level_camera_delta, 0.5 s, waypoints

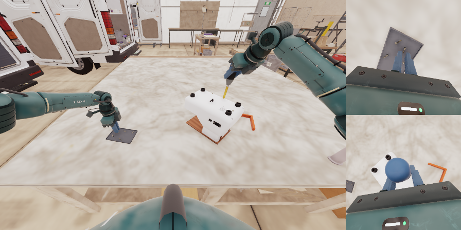R 271 203 533, -13 79 61, 98 0 21, 36. L -319 486 451, 0 100 0, -3 0 100, 10. Base. Head 0 40. Camera 521, 0 64 77, 100 0 0

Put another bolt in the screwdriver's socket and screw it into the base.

R500507500499500500490 L500500500500500500501 B500500500
